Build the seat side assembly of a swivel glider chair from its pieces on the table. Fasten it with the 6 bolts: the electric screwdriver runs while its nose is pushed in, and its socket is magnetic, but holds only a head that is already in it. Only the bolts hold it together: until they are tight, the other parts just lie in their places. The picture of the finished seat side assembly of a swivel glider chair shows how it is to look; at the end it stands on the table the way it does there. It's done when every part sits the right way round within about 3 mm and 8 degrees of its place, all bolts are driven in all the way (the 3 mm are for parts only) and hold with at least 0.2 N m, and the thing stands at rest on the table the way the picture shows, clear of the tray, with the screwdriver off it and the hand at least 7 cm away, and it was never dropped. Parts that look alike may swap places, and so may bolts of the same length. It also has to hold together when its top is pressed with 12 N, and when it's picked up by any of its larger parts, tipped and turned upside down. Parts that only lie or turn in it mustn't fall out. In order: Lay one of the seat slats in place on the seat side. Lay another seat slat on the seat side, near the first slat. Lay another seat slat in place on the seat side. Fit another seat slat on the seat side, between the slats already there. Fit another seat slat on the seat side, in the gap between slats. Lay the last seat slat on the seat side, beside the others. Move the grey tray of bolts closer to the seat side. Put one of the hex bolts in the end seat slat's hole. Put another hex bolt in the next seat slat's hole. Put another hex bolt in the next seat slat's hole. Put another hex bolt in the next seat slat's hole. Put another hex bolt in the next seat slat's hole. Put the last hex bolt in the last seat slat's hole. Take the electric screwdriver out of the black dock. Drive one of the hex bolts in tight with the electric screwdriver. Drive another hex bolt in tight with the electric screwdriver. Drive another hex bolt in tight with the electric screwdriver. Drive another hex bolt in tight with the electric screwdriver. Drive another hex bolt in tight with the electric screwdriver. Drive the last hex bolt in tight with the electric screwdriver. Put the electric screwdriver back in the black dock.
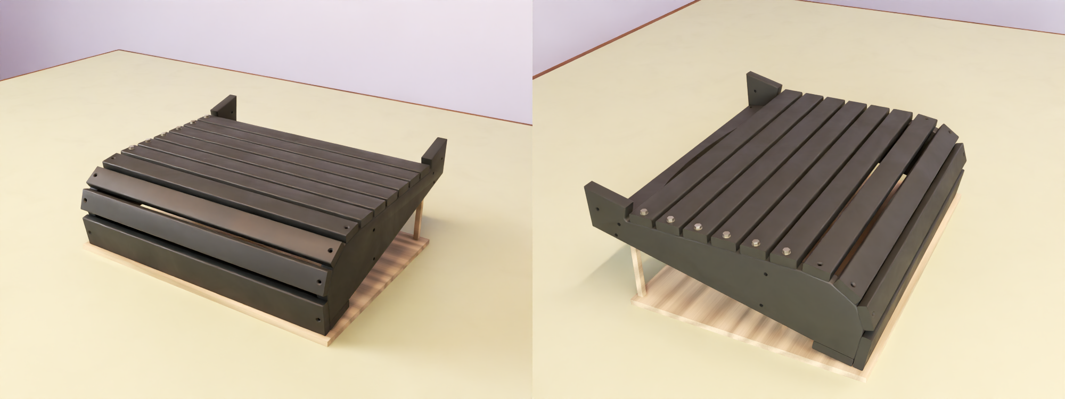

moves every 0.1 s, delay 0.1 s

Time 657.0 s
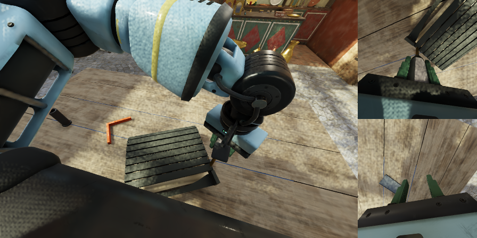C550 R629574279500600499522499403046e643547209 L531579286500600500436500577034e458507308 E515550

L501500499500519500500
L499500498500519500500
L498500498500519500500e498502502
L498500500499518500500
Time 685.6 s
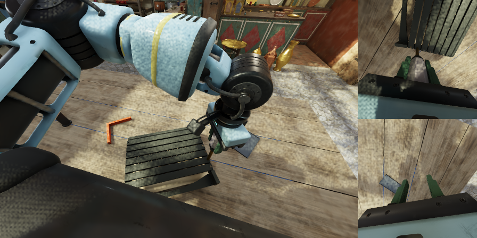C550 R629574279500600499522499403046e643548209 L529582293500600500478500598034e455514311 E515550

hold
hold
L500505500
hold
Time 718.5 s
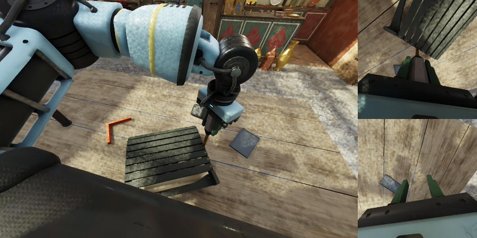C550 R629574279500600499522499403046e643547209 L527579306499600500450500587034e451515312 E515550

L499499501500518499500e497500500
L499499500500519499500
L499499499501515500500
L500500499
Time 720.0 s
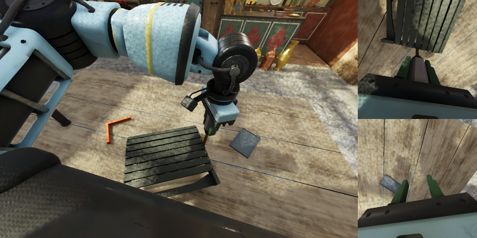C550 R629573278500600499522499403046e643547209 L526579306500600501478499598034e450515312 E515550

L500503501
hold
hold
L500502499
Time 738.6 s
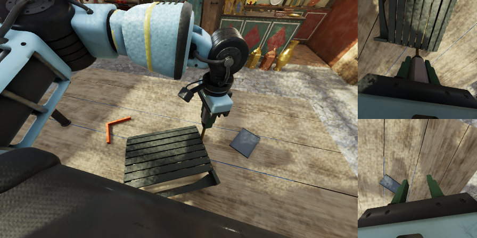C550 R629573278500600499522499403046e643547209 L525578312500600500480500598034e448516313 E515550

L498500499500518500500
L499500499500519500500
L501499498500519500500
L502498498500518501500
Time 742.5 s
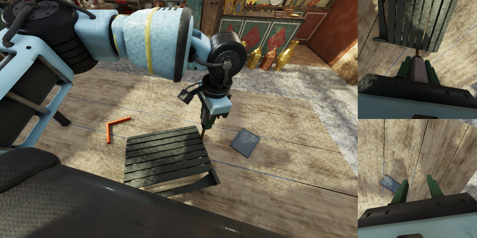C550 R629573278500600499522499403046e643547209 L525580312500600500479500598034e448518314 E515550

hold
hold
hold
hold
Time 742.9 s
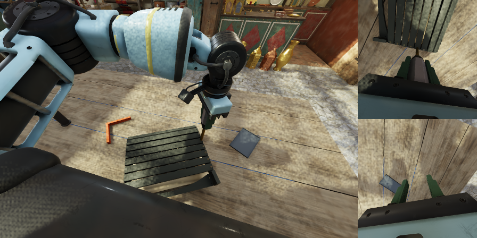C550 R629573278500600499522499403046e643547209 L525580312500600500479500598034e448518314 E515550

L501504500
hold
hold
L500504500
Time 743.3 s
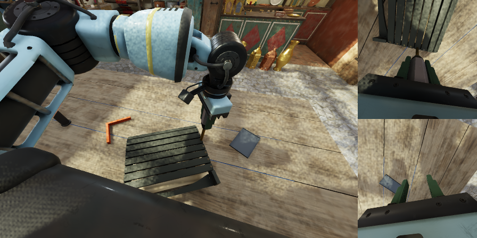C550 R629573278500600499522499403046e643547209 L525580312500600500479500598034e448518314 E515550

hold
L501505500
hold
hold
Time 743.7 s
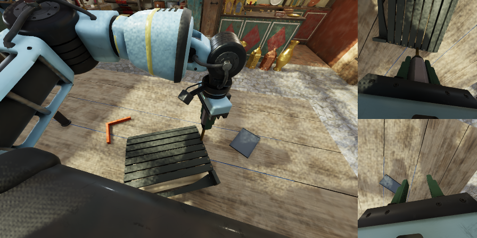C550 R629573278500600499522499403046e643547209 L525580312500600500479500598034e448518314 E515550

hold
hold
hold
hold
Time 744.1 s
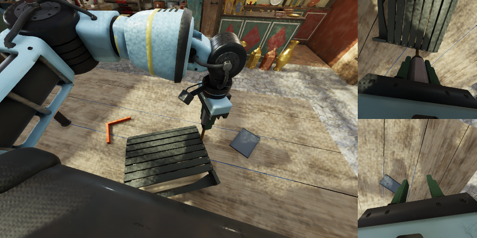C550 R629573278500600499522499403046e643547209 L525580312500600500479500598034e448518314 E515550

L501505500
hold
hold
hold
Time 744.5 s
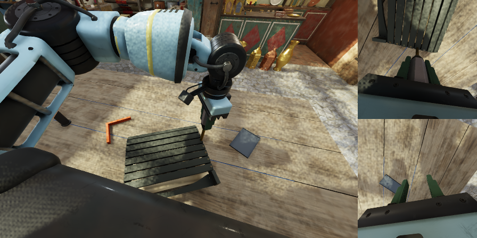C550 R629573278500600499522499403046e643547209 L525580312500600500479500598034e448519314 E515550

hold
hold
hold
L500505500
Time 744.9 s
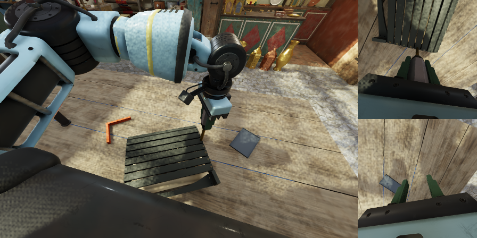C550 R629573278500600499522499403046e643547209 L525580312500600500479500598034e448519314 E515550

hold
hold
hold
hold
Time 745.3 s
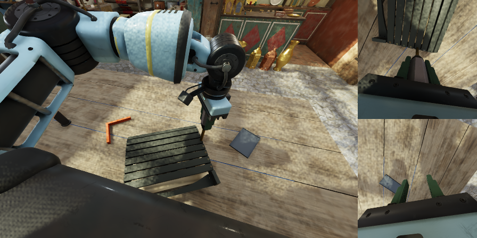C550 R629573278500600499522499403046e643547209 L525581312500600500479500598034e448519314 E515550

hold
hold
hold
L501505500
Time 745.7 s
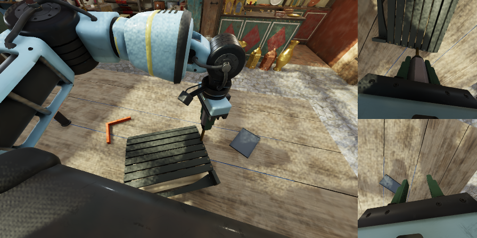C550 R629573278500600499522499403046e643547209 L525581312500600500479500598034e448519314 E515550

hold
hold
hold
hold
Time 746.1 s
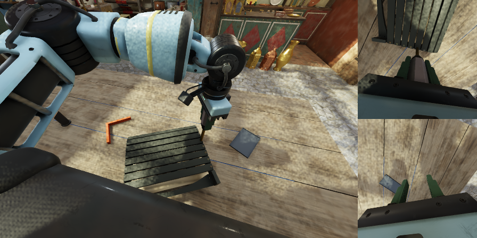C550 R629573278500600499522499403046e643547209 L525581312500600500479500598034e448519314 E515550

hold
hold
hold
L500505500
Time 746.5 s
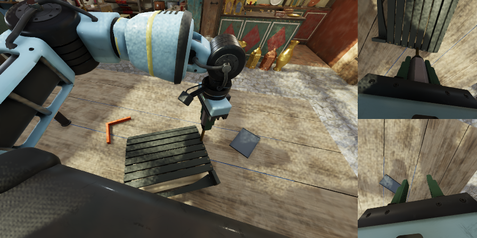C550 R629573278500600499522499403046e643547209 L525581312500600500479500598034e448519314 E515550

hold
hold
hold
L501505500
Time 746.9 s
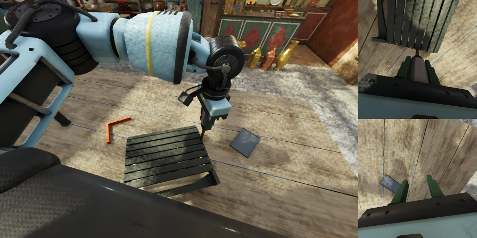C550 R629573278500600499522499403046e643547209 L525581312500600500478500598034e448519314 E515550

hold
hold
hold
hold
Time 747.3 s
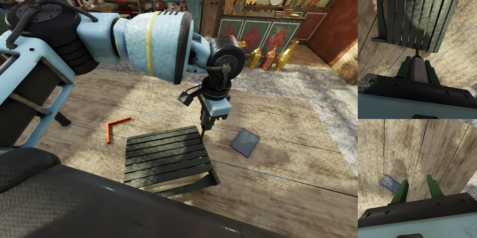C550 R629573278500600499522499403046e643547209 L525581312500600500479500598034e448519314 E515550

hold
hold
hold
hold
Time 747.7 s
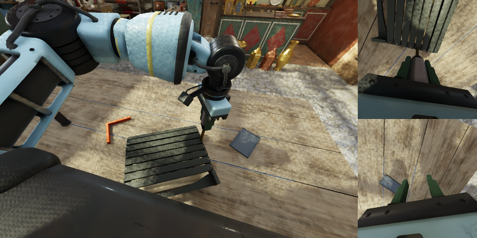C550 R629573278500600499522499403046e643547209 L525581312500600500479500598034e448519314 E515550

hold
hold
hold
hold
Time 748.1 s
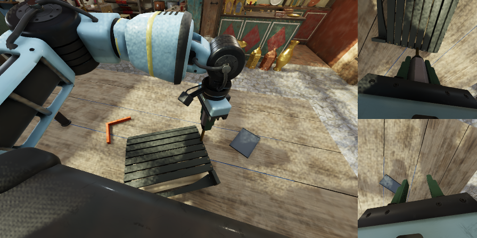C550 R629573278500600499522499403046e643547209 L525581312500600500479500598034e448519314 E515550

hold
hold
hold
hold
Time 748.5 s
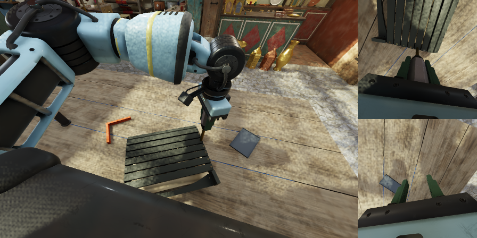C550 R629573278500600499522499403046e643547209 L525581312500600500479500598034e448519314 E515550

hold
hold
hold
hold
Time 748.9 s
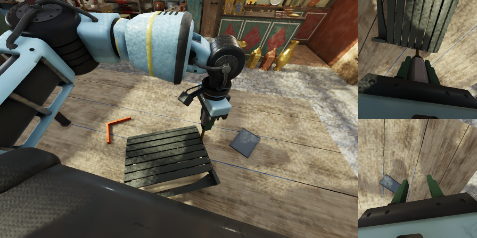C550 R629573278500600499522499403046e643547209 L525581312500600500479500598034e448519314 E515550

hold
hold
hold
hold
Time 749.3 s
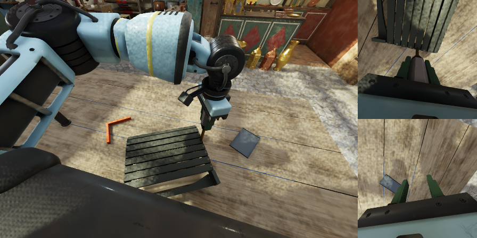C550 R629573278500600499522499403046e643547209 L525581312500600500479500598034e448519314 E515550

hold
hold
hold
hold
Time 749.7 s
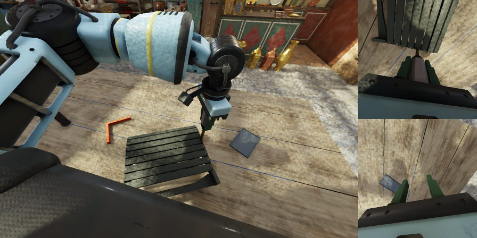C550 R629573278500600499522499403046e643547209 L525581312500600500479500598034e448519314 E515550

hold
hold
hold
hold
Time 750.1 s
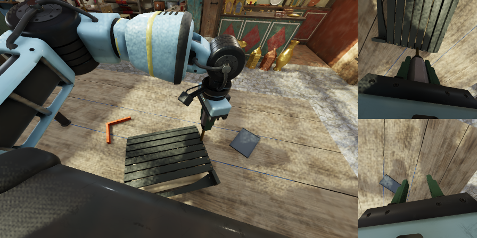C550 R629573278500600499522499403046e643547209 L525581312500600500479500598034e448519314 E515550

hold
hold
hold
hold
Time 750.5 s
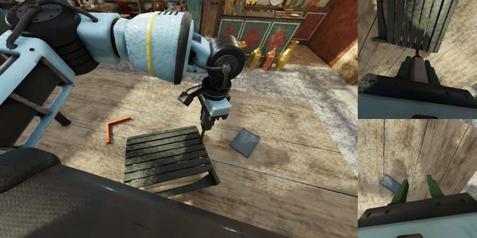C550 R629573278500600499522499403046e643547209 L525581312500600500479500598034e448519314 E515550

hold
hold
hold
hold
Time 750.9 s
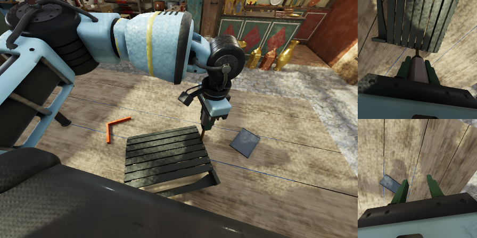C550 R629573278500600499522499403046e643547209 L525581312500600500479500598034e448519314 E515550

hold
hold
hold
hold
